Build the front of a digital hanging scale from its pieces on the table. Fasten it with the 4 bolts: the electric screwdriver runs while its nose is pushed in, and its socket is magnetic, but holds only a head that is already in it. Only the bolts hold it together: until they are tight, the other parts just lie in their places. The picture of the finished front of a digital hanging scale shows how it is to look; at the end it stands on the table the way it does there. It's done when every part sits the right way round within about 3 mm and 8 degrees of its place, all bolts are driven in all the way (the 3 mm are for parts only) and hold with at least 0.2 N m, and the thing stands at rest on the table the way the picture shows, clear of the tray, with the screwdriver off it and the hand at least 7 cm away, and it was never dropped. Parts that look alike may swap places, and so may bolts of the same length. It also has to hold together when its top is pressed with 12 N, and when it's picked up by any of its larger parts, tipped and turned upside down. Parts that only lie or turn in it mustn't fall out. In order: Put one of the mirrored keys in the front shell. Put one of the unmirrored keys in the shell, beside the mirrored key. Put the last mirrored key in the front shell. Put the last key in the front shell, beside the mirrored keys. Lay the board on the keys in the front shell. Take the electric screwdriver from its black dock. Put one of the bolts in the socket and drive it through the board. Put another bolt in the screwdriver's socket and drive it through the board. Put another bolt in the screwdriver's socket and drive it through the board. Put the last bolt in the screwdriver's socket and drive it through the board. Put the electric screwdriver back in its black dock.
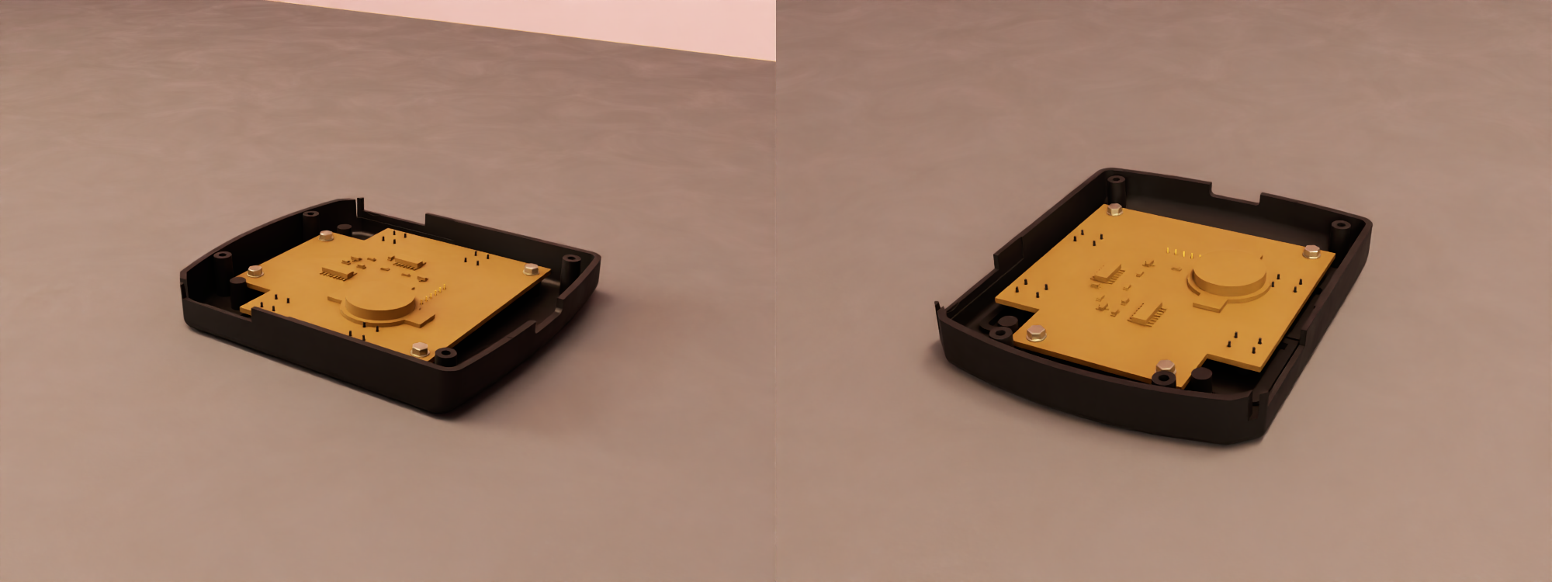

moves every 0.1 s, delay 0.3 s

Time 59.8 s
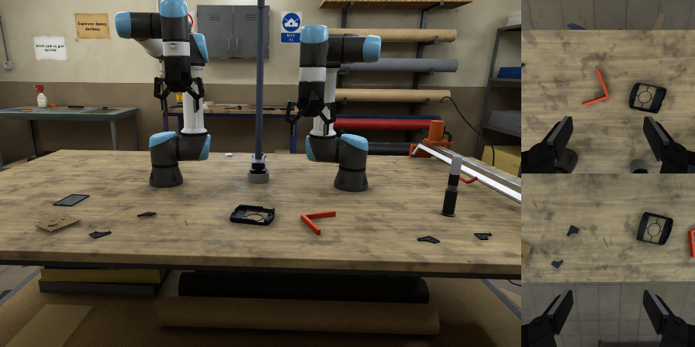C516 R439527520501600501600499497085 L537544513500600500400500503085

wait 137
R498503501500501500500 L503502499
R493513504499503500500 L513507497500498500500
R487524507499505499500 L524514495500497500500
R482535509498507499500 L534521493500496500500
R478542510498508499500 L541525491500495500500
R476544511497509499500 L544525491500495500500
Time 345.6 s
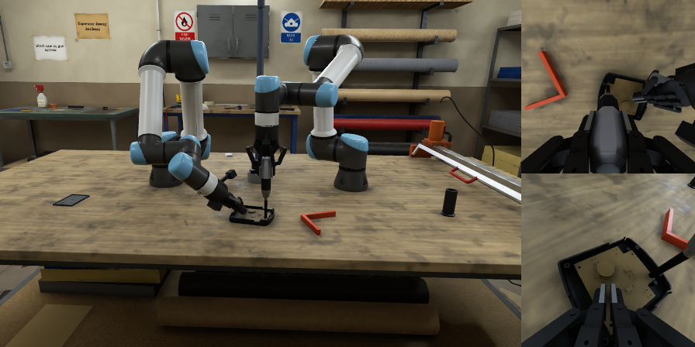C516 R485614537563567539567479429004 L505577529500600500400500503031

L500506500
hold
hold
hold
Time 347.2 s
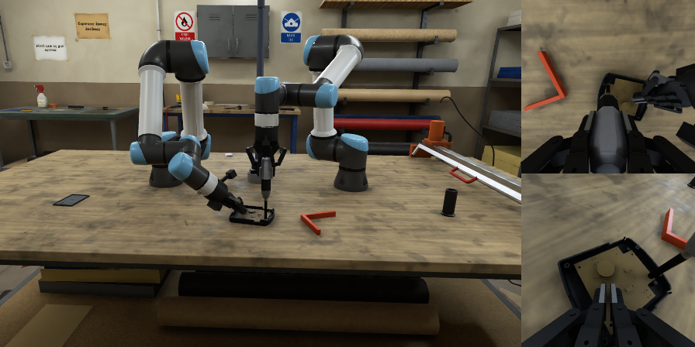C516 R485614537563567540567479429004 L505578529500600500400500503031

hold
hold
hold
hold
hold
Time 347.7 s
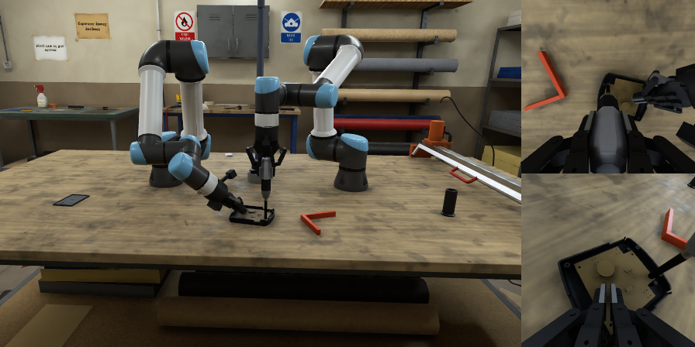C516 R485614537563567539567479429004 L505578529500600499400500503031

hold
hold
hold
hold
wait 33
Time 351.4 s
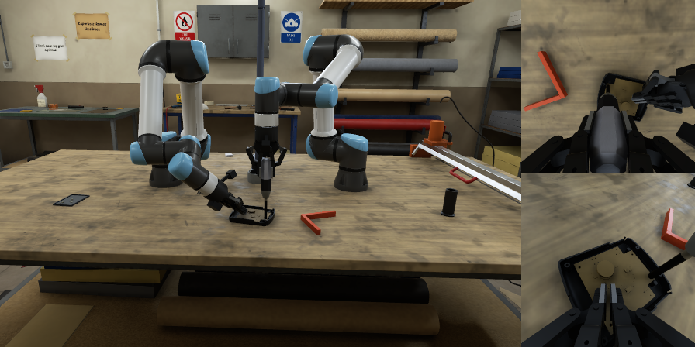C516 R485614537563567539567479429004 L505578529500600499400500503031

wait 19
L500503501
L500499501
L500494501
L500491500
L500487500
R500503501 L500485500
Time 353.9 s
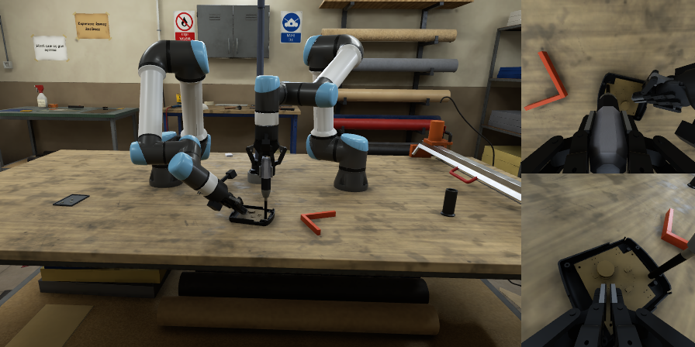C516 R485614537563567539567479429004 L505577529500600499400500503031

R500503500
R500501500
R500499500
R500496500 L500494500
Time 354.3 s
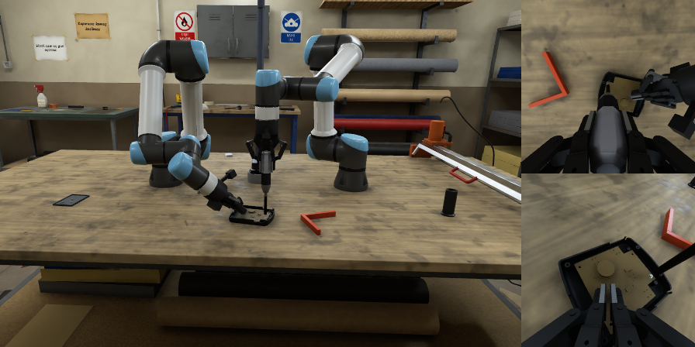C516 R485614537563567539567479429004 L505573529500600499400500503031

R500492500 L498484500
R499488500 L490477502500498500500
R497482501 L477480507500492500500
R489481503500501501500 L466487511500486500500
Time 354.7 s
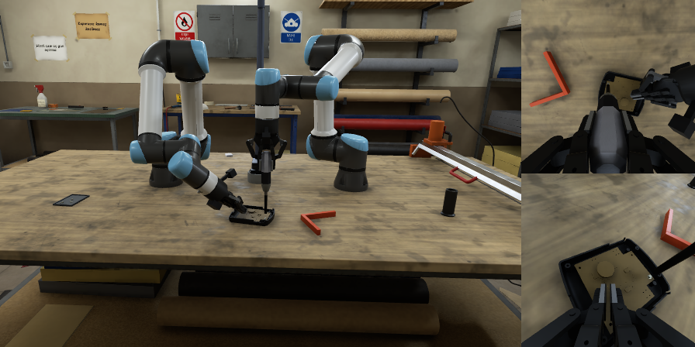C516 R485613537563567539567479429004 L505571530500600499400500503031

R476486508500505504500 L458489515500484500500
R464494511499509507500 L454490517500483500500
R456498511499511508500 L453490518500483501500
R451500512499512509500 L454491518500483501500
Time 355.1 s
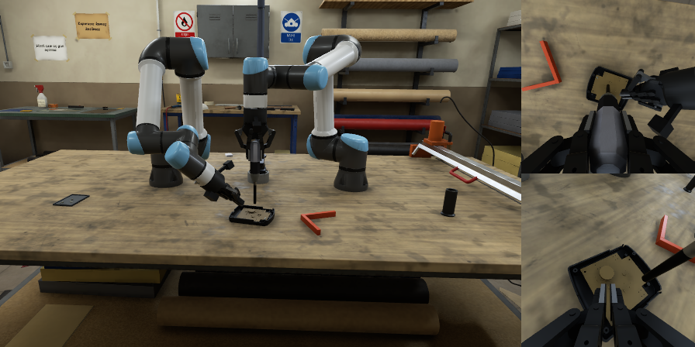C516 R481605538563568538566480427004 L493564533500600499401500488031

R450501513499512509500 L460491515500485501500
R450501514500513509500 L467492511500488501500
R449500515500513509500 L476494508501492500500
R449500514500513510500 L486496505501495500500
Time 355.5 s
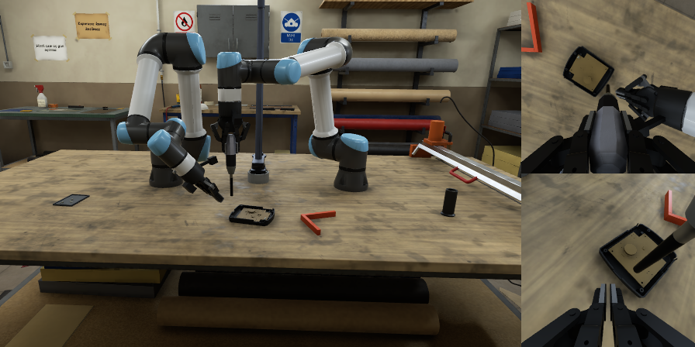C516 R461605543560576526554485417004 L473560540501600499407500463031

R448501514501513510500 L494498502
R448501513501513510500
R448501511501513510500
R448502508502513510504
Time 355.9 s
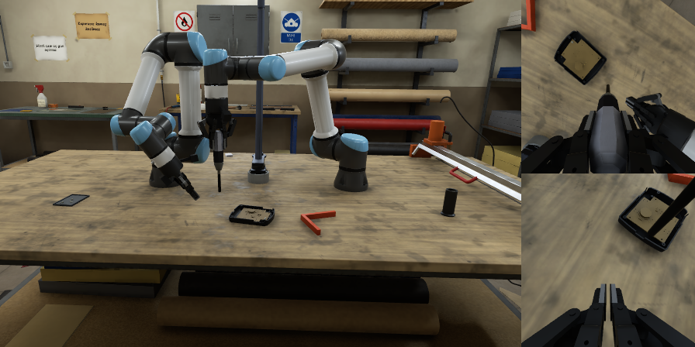C516 R439605549554583513538490408004 L464558543501600500412501452031

R447502504502513510500
R448501500502514510505
R448501499502514510500
R446500500503514510500
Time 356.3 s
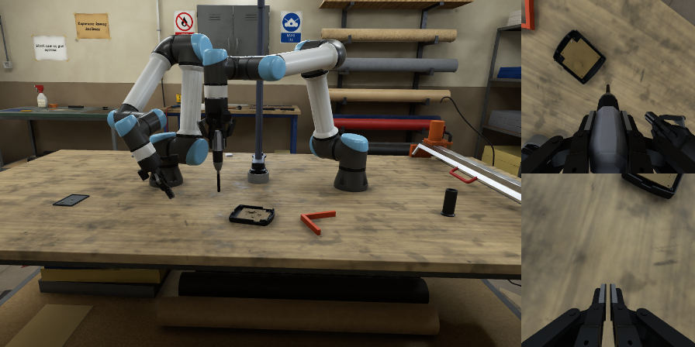C516 R416605552544589504519495402007 L464558543501600500412500453031

R446499503503514509500
R447499506503514509500
R447500509503514509500
R448500512503514509500
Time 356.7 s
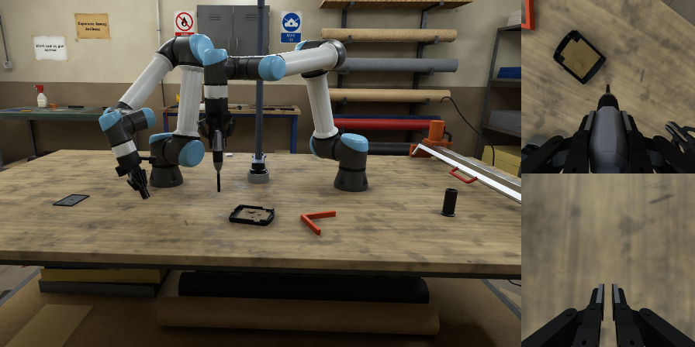C516 R393606552533594499498499400010 L464558543501600500412500453031

R449500514503513509500
R449500516504514509500
R449501518504514509500
R450501520504514508500
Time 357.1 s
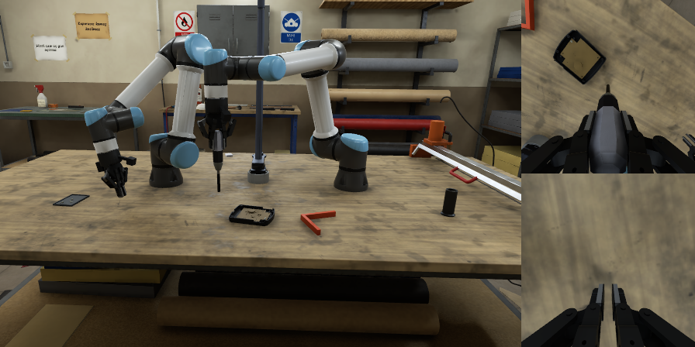C516 R370606556521598496477501403010 L464558543501600500412500453031

R451500523505515508500
R452500525505516509500
R454500526505516509500
R454500527506517509500
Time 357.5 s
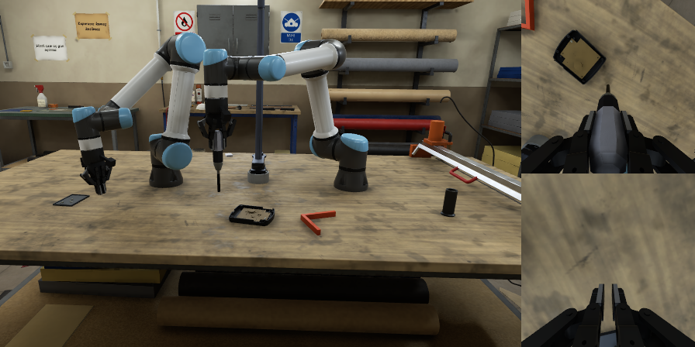C516 R348606564510600498456503410010 L464558543501600500412500453031

R453500525506517509500
R455501520506516508500
R460502514505514507500
R469504509504511506500
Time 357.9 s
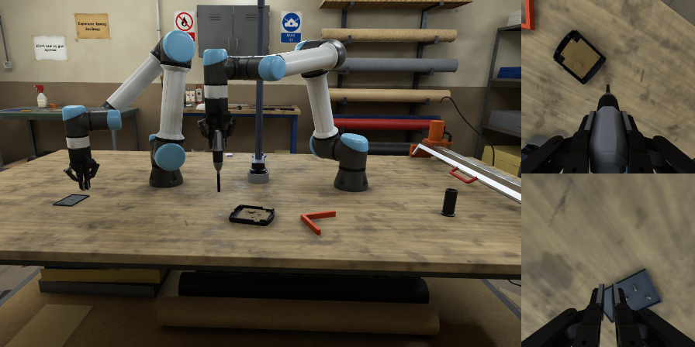C516 R328606575498600505435502424010 L464558543501600500412500453031

R482509505
R491510502501502502500
R496506500
hold
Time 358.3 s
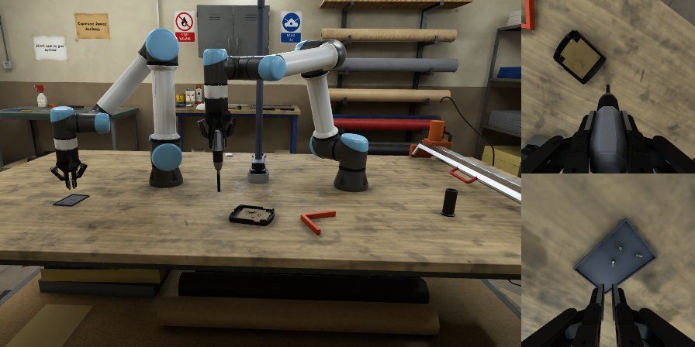C516 R312607580491599512422501438010 L464558543501600500412500453031

hold
hold
hold
hold
hold
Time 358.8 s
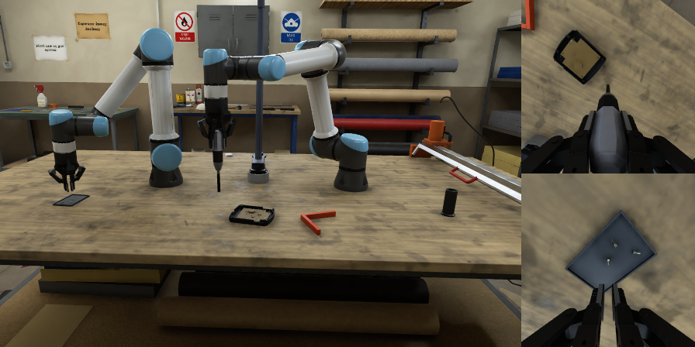C516 R311610580490599513421500438010 L464558543501600500412500453031

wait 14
R500501500
R502504497
R505509493500499500500
R506510492
R505509493
R503507496
R501506499
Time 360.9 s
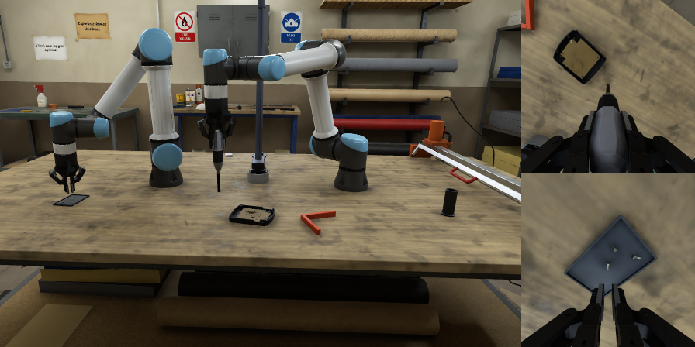C516 R312612579490599513422500438010 L464558543501600500412500453031

R500506500
R500506500
R500505500
R500504500
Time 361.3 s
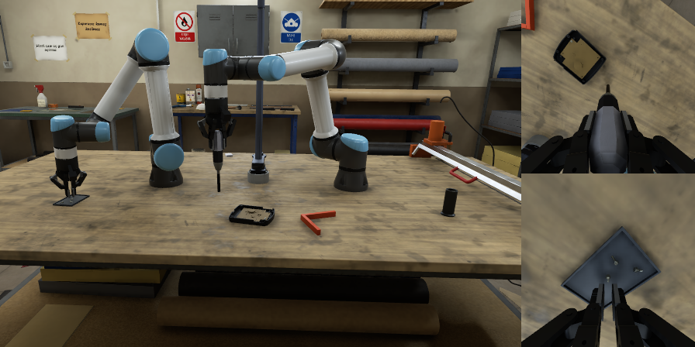C516 R313615577490599513422500438010 L464558543501600500412500453031

hold
R500502500500500500497
hold
hold
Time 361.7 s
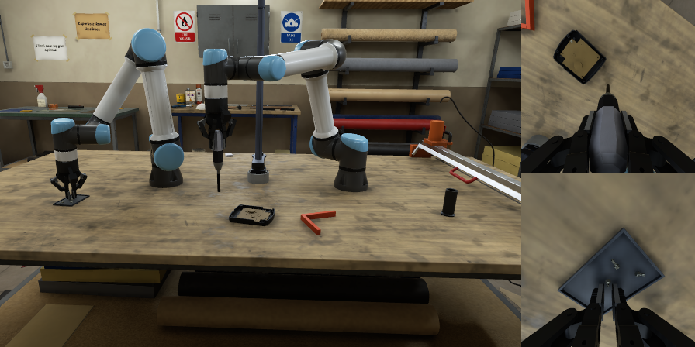C516 R313617577490599512422500438010 L464558543501600500412500453031

hold
R500502500500500500497
hold
hold
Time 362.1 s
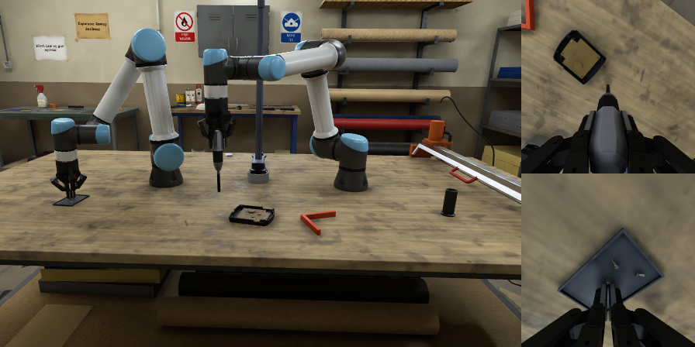C516 R313617577490599512422500438002 L464558543501600500412500453031

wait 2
R501496500
R501488501
R501484500
R501485500
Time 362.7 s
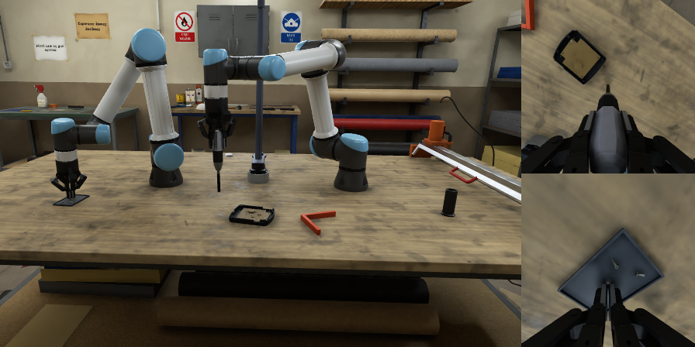C516 R313617577490599512422500438001 L464558543501600500412500453031

R500491500
hold
hold
hold
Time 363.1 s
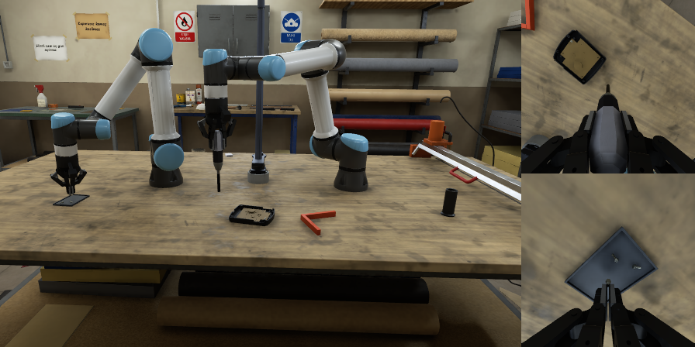C516 R314611577490599512422500438001 L464558543501600500412500453031

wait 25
R505497499500499499500 L494496498
R512493497499496497500 L486491494
R523493492498491493500 L482493492
R536497488497486489500 L484500493
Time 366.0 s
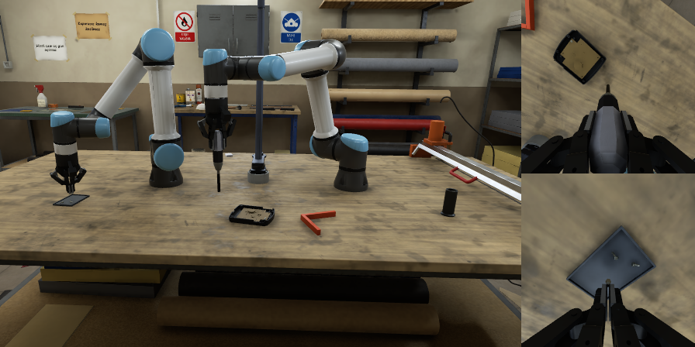C516 R314611577490599512422500438001 L464558543501600500412500453031

R543499484496484487500 L490507496
R547500483496483485500 L496511499499500501500
R548501481496483484500 L499509500
R547501480496483485500 L500503500
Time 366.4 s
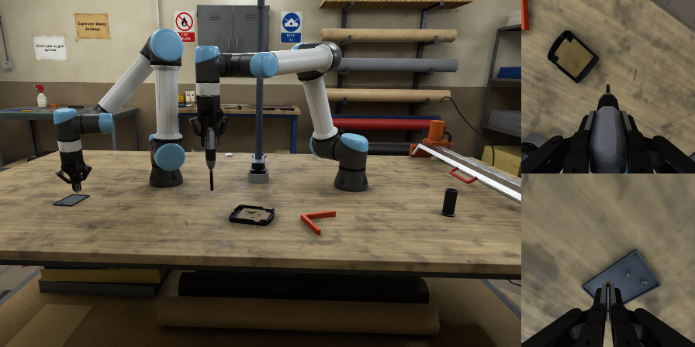C516 R324608574498600509431505428001 L457556540501600500412501453031

R546500479496484485500
R545499479496485484500
R544499480497485484500
R545500480497485485500
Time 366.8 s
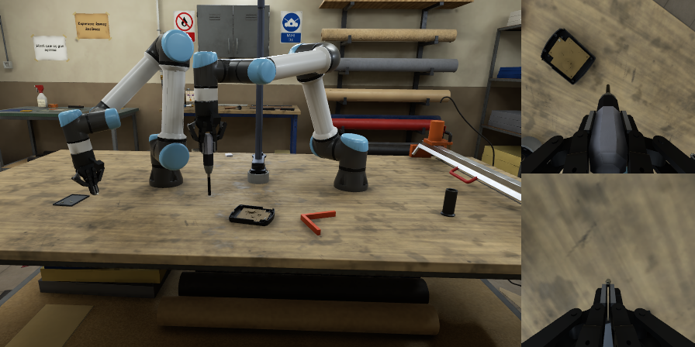C516 R342608567515599506450513414001 L456560540500600499412500453031

R547501483497486485500
R547500486497487485500
R548500489497488485500
R549501491497489485500
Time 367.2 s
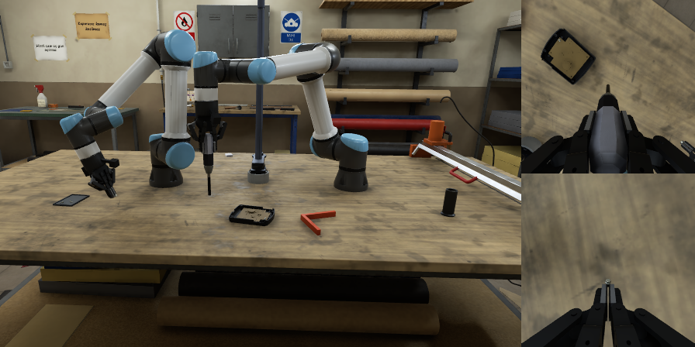C516 R365608558537593508479517404001 L456560540500600499412500453031

R551500492498488485500
R551499493498488485500
R550499492498489484500
R549499490499490485500
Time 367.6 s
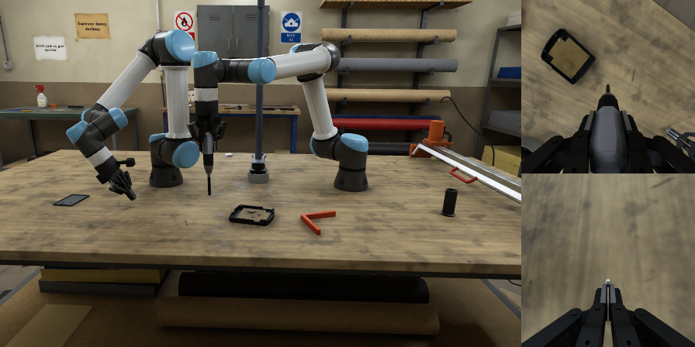C516 R386608553553584514501516401001 L456560540500600499412500453031

R548500488499491485500
R548501486500491485500
R547501485500492486500
R548500485500492486500
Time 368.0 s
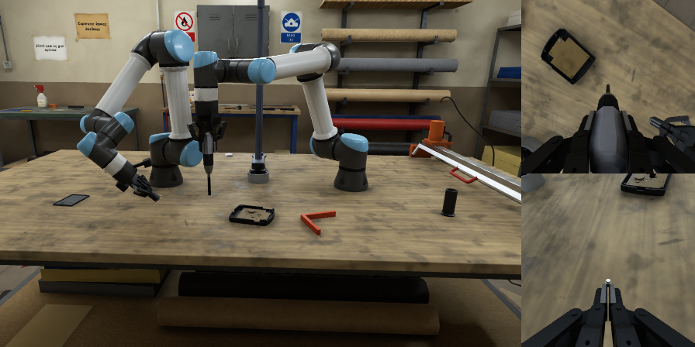C516 R408607550566571523521512403001 L456560540500600499412500453031

R548499486500493486500
R548499486501494486500
R543500487501495488500
R538500489501496490500
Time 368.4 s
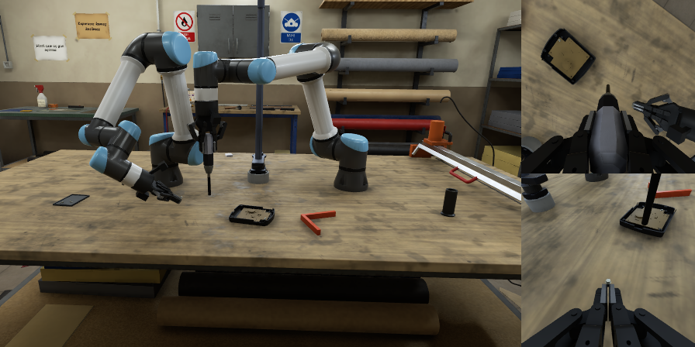C516 R429607544575557533536507407001 L456560540500600499412500453031

R529500491501497492500
R520500493501498494500
R511500496
R505500498500500498500
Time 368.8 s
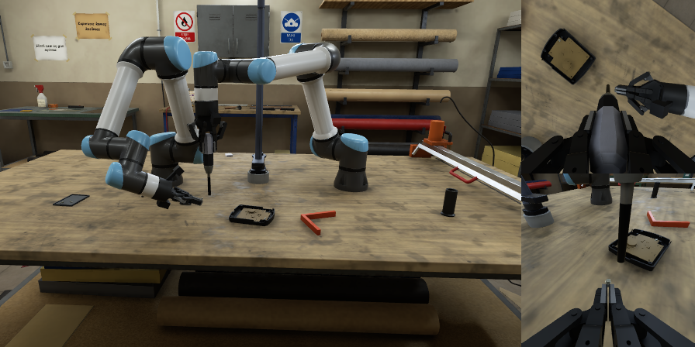C516 R448607539580543541545502411001 L456560540500600499412500453031

hold
hold
hold
hold
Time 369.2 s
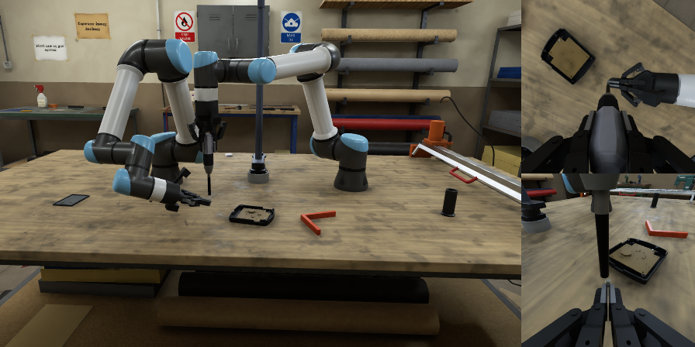C516 R454607537581538543547500412001 L456560540500600499412500453031

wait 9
L501500498
L501502495501500500500
L501503496
L501502498
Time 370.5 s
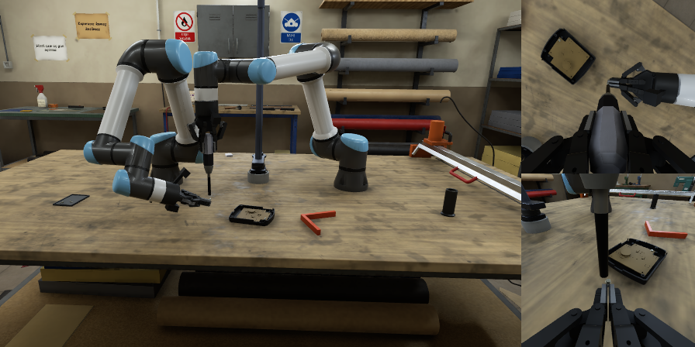C516 R454607537582538543547500412001 L456560540500600499412500453031

L500501500
L500501500
hold
hold
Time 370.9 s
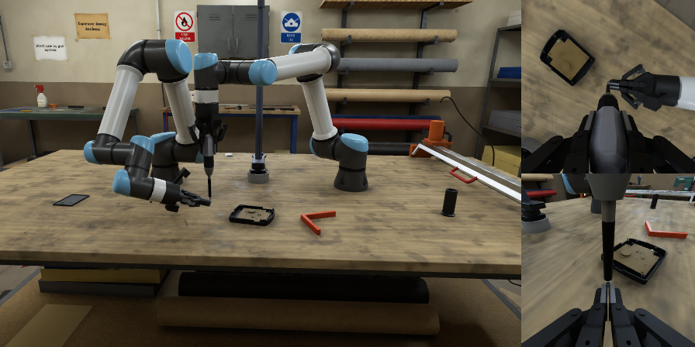C516 R454607537582538543547500412001 L457561539500600500412500453031

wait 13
L500500500
hold
L500500500
L500500500
L500501500
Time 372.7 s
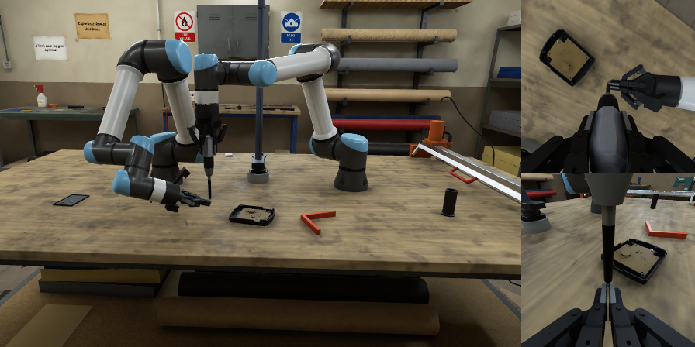C516 R454607537582538543547500412001 L457562539500600500412500453031

hold
L500500500
hold
hold
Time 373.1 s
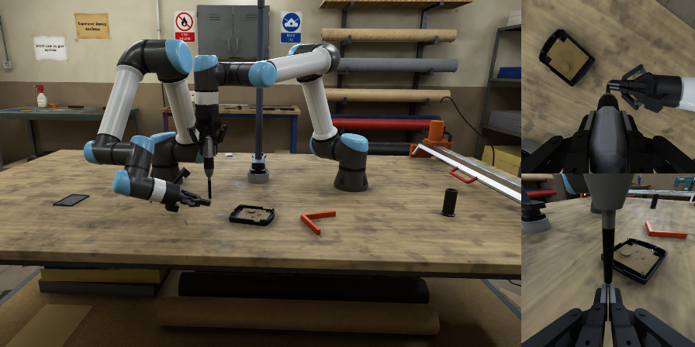C516 R454607537582538543547500412001 L457563539500600500412500453031

L500500500
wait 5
L500500500500499500500
L500500500500490500500
L501500500500479500500
L501500500500473500500
L500500500500472500500
L500499500500473500500
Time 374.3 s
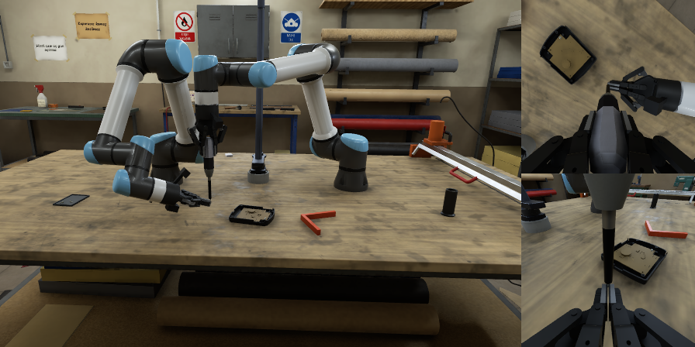C516 R454607537582538543547500412001 L457563539500600500417500444031

L500499501499473500500
L500499501499473500500
L500500500500473500500
L500500500500474501500
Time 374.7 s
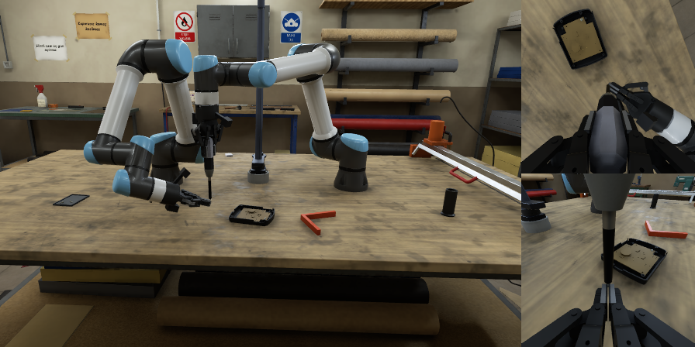C516 R454607537582538543547500412001 L457563539501600500448501414031

L500499500500474500500
L500499500500473500500
L500499500500474500500
L500499501499483500500
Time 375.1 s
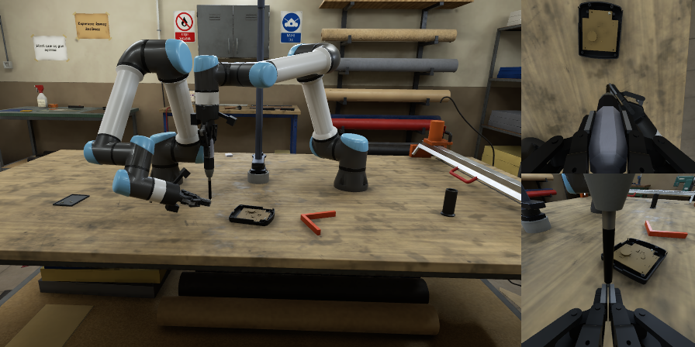C516 R454607537582538543547500412001 L457563539500600500487500401031

hold
L500500500
hold
hold
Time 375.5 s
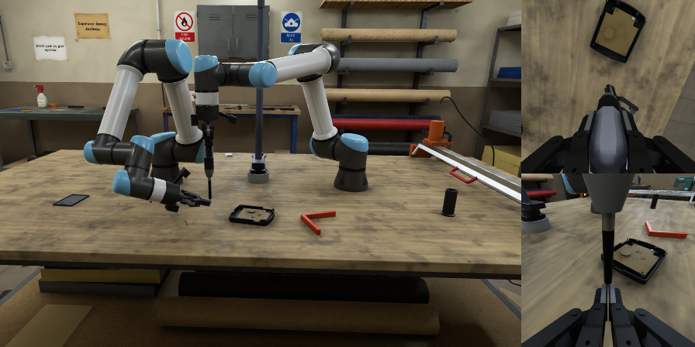C516 R454607537582538543547500412001 L457563539501600500518500402031

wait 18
R500500500500500500506
hold
R500500500500500500504
hold
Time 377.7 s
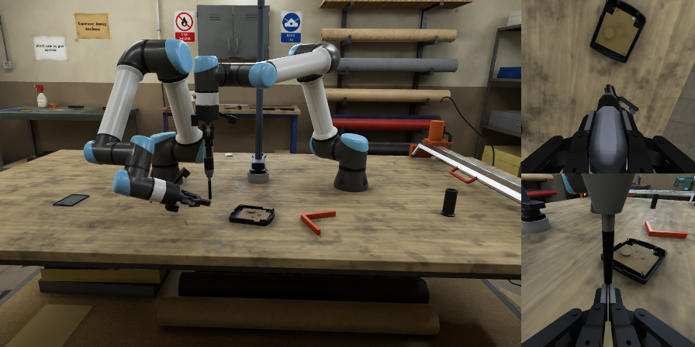C516 R454607537582538543547500412001 L457563539501600500517500402031

R499500500 L500498500
R497499499
R494497497
R491496496
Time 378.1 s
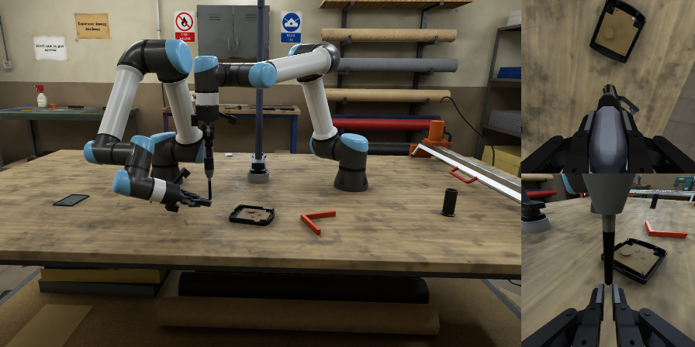C516 R454607537582538543547500412010 L457563539501600500517500402031

R498496495500499501500 L505500502
R512498494500496504500 L515501506500499500500
R526501494501493509503 L525501511500498500500
R536502493501491512503 L534502515500498500500
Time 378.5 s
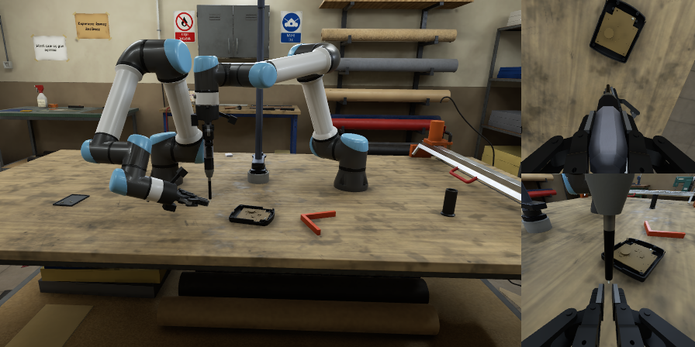C516 R451606536582538543547500412010 L457563539501600500517500402031

R542501491500490513494 L539503517500498500500
R546501489499490514500 L541504517501498499500
R546502490498491514500 L537504516501498499500
R544502491496492513500 L530505513500498499500
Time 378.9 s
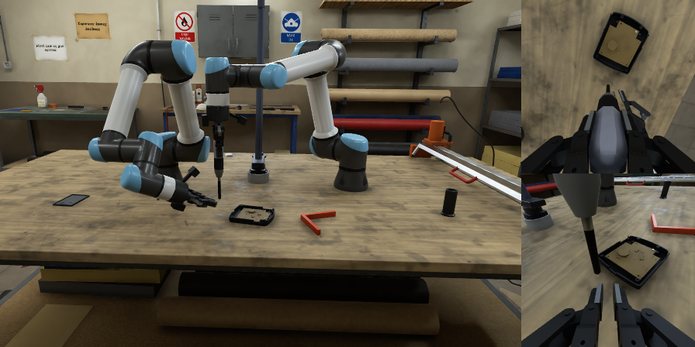C516 R461606534572547551555507417013 L467564544500600500520500402031

R540502492496493511500 L521507509
R531502493497495509500 L510509505
R521506495497497507500 L503508502
R511510497498498503500 L501504501
